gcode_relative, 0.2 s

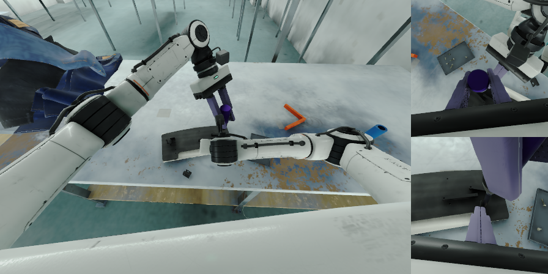R 452 -94 33, 57 -10 -82, -19 -98 -2, 0. L 461 -117 173, -39 -36 -85, -65 76 -2, 37. Base. Head -6 54. Camera 143 -8 530, 58 -6 -81, -10 -99 0

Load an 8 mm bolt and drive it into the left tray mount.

T1 G91 G1 X-0.1 Y0.1 Z-1.4
T2 G91 G1 X-0.1 Y-0.8 Z-1.3 A0.0 B0.0 C0.0 S26.8
